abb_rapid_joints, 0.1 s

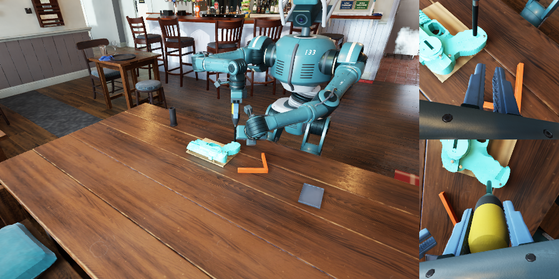R joints 86 41 -81 114 -91 97 132, 403 -140 980, 0 -1 -100, -86 -52 0, 37. L joints 73 -1 -65 32 -73 106 70, 488 -30 932, -61 -47 -64, -57 82 -5, 12. Torso joints 394. Base. Camera 1279 373 1443, -69 -52 -51, -59 80 -3
T_ROB_R: MoveAbsJ [85.5,41.1,-81.0,114.2,-90.6,97.0,131.8], vmax, fine, tool0;
T_ROB_R: g_MoveTo 36.9;
T_ROB_L: MoveAbsJ [72.7,-1.4,-64.9,32.3,-72.8,105.7,70.0], vmax, fine, tool0;
T_ROB_L: g_MoveTo 11.7;
Set_torso [393.6];
Set_base [0.0,0.0,0.0];

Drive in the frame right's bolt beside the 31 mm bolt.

T_ROB_R: MoveAbsJ [86.2,38.8,-81.0,105.8,-91.8,97.3,126.1], vmax, fine, tool0;
T_ROB_R: g_MoveTo 0.0;
T_ROB_L: MoveAbsJ [72.6,-1.3,-64.9,32.5,-72.8,105.6,70.1], vmax, fine, tool0;
Set_base [0.0,-0.1,0.0];
